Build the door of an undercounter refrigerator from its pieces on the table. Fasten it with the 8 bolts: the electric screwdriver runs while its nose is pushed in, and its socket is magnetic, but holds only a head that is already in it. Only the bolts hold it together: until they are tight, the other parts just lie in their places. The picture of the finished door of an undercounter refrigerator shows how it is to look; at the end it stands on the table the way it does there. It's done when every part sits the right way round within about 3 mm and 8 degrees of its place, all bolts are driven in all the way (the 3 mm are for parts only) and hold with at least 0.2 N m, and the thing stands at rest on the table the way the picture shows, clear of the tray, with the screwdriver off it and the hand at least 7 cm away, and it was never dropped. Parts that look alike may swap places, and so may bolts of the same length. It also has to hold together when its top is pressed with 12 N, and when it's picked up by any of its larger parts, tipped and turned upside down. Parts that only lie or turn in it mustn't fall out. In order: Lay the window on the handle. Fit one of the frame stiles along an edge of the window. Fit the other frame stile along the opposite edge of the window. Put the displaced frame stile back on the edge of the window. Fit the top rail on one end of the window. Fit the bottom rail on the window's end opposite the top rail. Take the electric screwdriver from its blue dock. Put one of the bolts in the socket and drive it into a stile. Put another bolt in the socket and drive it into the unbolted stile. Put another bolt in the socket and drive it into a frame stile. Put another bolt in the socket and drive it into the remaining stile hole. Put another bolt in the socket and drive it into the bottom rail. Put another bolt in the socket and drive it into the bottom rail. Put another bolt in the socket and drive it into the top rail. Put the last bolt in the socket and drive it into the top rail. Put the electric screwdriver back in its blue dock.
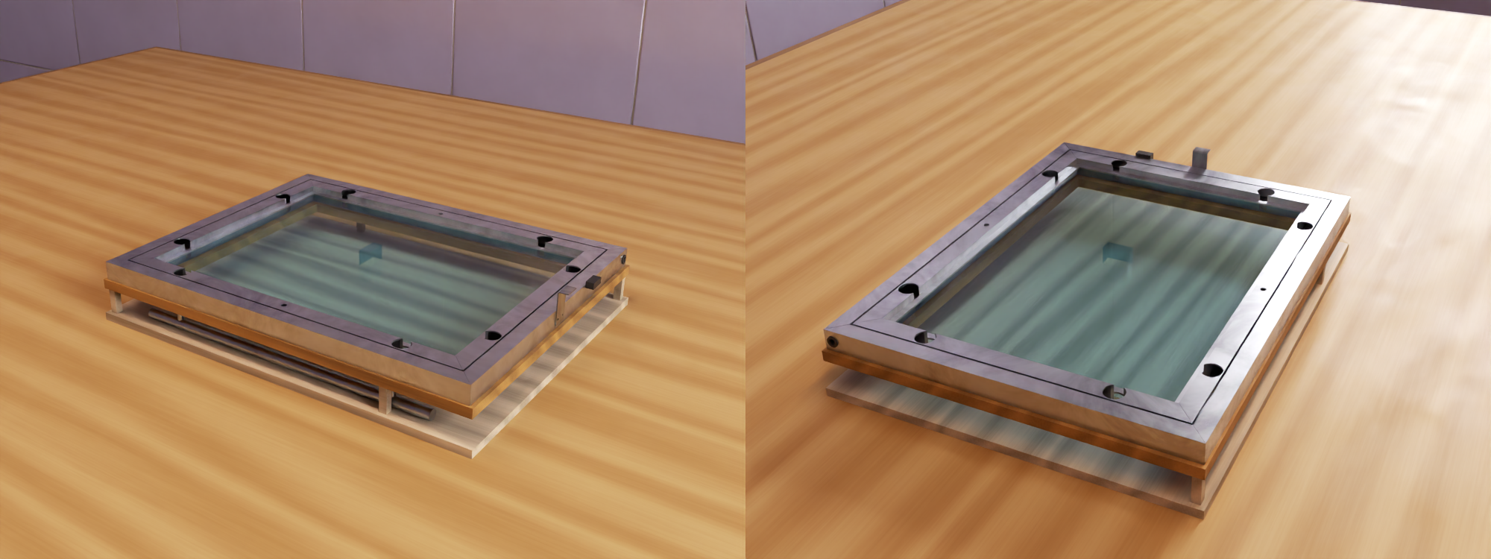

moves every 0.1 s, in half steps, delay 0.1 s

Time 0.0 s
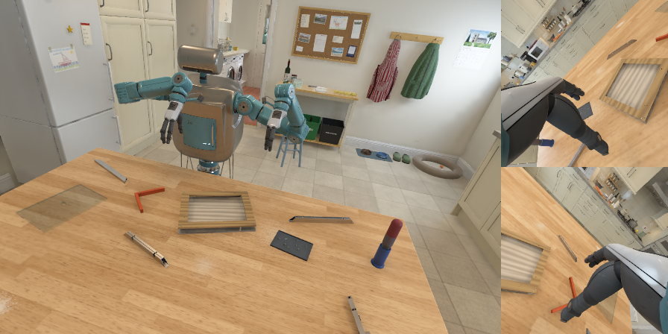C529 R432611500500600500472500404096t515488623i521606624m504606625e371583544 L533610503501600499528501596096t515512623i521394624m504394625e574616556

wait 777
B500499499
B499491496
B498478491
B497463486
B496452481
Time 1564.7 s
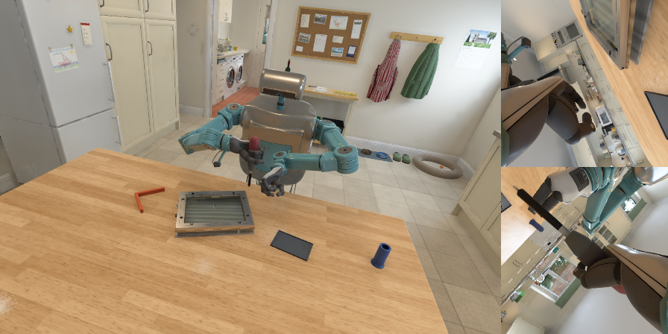C529 R519611447547498412588495547000t535563603i520536570m506535569e444637534 L547649450536531412587522543003t517467606i518440607m506457575e613613478

R508592487503498501500 L565550445509474524500
R505582490 L563554445511476524500
R502568493m500509490 L557552452511474524500e538528510
R501552497 L547542460509474524500
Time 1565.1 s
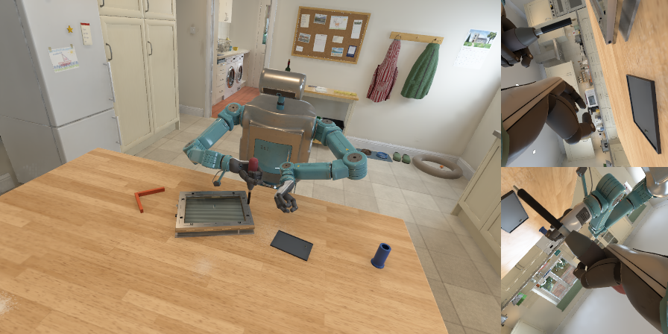C529 R520627444548498412588495548000t535563603i520536570m506535569e449647536 L560660441544543421575531559003t517467606i518440607m506457575e623620480

R502536499 L532530470509474524500
R502522499 L522520477511474524500
R502510499 L515514484511474524500
L512510487509474526500
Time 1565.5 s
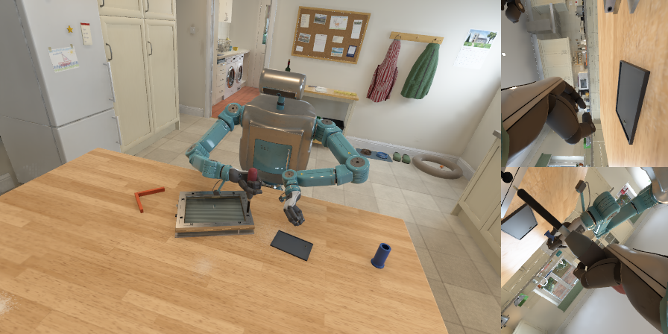C529 R521634444548498412588495548000t535563603i520536570m506535569e450649537 L566667435550556434555538574003t517467606i518440607m506457575e624624481

L510508488509474526500
L510506488511474524500e491506499
L510508488511474524500
L510506486509472524500
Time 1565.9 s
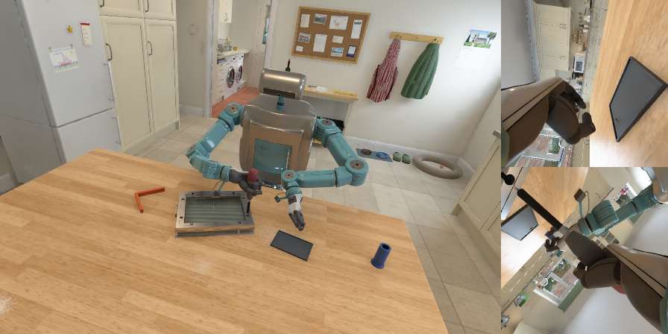C529 R521634444548498412588495548000t535563603i520536570m506535569e450649537 L568669433549570448532540586003t517467606i518440607m506457575e623626481

Rm499509490 L512508487509472526500
L512508487509474526500
L515508488511474524500
L515508488511474524500
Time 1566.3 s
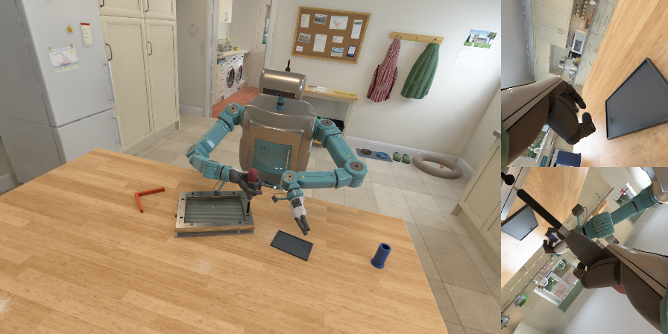C529 R521634444548498412588495548000t535563603i520536570m505535569e450649537 L571672431543584465504537593003t517467606i518440607m506457575e623629482

L511506490509474524500
L509504490509474524500
Rm501510491 L508504493511474526500e497500499
L507502495511472526500
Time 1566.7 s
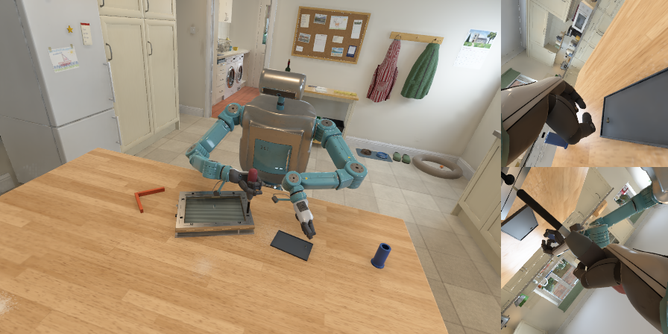C529 R521634444548498412588495548000t535563603i520536570m505535569e450649537 L572673430533592478482529594003t517467606i518440607m506457575e623631482

L505498496509472524500
Ri502511486 L502500499509474524500
L502500499509474524500
L504500499511474524500
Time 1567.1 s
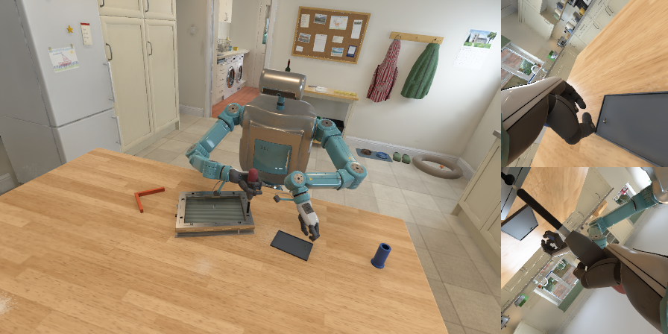C529 R521634444548498412588495548000t535563603i520536570m506535569e450649537 L572674430519598490460517590003t517467606i518440607m506457575e622632482

Rm500509490 L503504497510476522500
L503510497507480519500
L502516499505486515500
L502522499503492509500
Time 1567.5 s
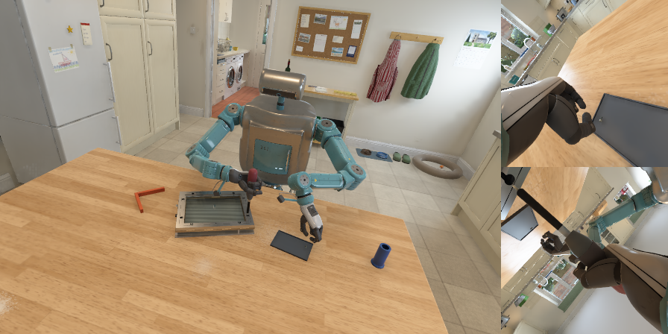C529 R521634444548498412588495548000t535563603i520536570m506535569e450649537 L572675429505600498444504582003t517467606i518440607m506457575e622634483

L500522500501496504500
L501518502
L501510502
L500504500
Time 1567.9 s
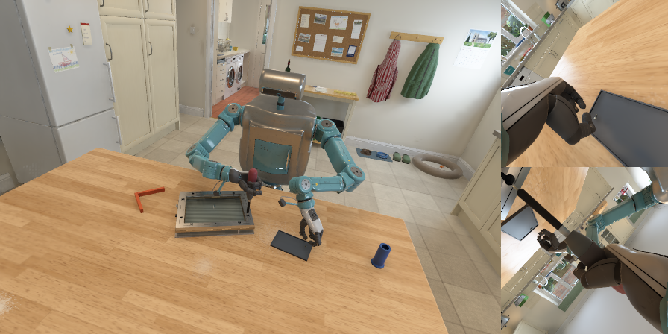C529 R521634444548498412588495548000t535563603i520536570m506535569e450649537 L572679430502600499441501581003t517467606i518440607m506457575e622636484

hold
hold
hold
hold
hold
